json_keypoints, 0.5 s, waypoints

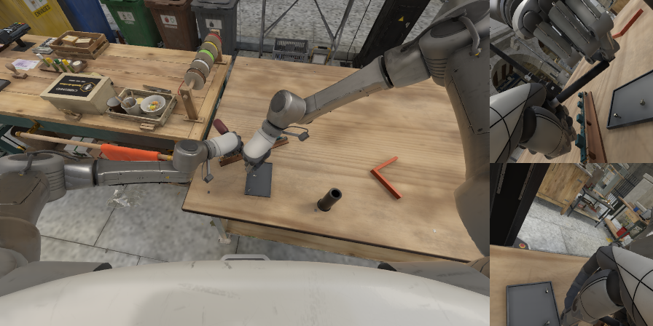R 468 -36 92, 3 3 -100, -64 76 1, 0, tips 19 45 122, 19 58 124, 7 48 68, -11 47 60. L 568 26 55, 42 -24 -88, -40 82 -41, 0, tips 23 -69 112, 22 -45 68, 6 -43 69, -11 -41 63. Base. Head 0 58. Camera 125 1 678, 53 0 -85, 0 -100 0
{"right": {"points": [464.2, -39.9, 212.2, 474.3, -43.6, 92.2, 461.4, -28.3, 92.4], "thumb": [18.8, 45.2, 121.5], "index": [19.3, 57.6, 124.1], "middle": [7.2, 48.4, 67.9], "ring": [-10.8, 46.5, 59.9]}, "left": {"points": [517.7, 54.3, 160.3, 564.0, 34.3, 51.0, 572.1, 17.9, 59.2], "thumb": [23.5, -68.5, 112.4], "index": [22.2, -45.0, 68.2], "middle": [5.8, -43.2, 68.6], "ring": [-10.9, -40.6, 63.2]}, "base": [0.0, 0.0, 0.000], "head": [0.000, 1.013]}

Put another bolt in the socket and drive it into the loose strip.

{"right": {"points": [468.1, -37.0, 212.8, 478.6, -40.5, 92.9, 465.7, -25.2, 93.0], "thumb": [19.0, 49.1, 120.5], "index": [20.0, 52.2, 121.2], "middle": [7.2, 48.4, 68.9], "ring": [-10.8, 46.0, 61.4]}, "left": {"points": [514.7, 51.6, 161.2, 562.0, 32.7, 52.1, 570.1, 16.3, 60.2], "thumb": [24.4, -70.9, 110.8], "index": [21.6, -45.2, 67.4], "middle": [6.1, -50.5, 64.1], "ring": [-11.0, -41.8, 60.9]}, "base": [0.0, 0.1, 0.000]}
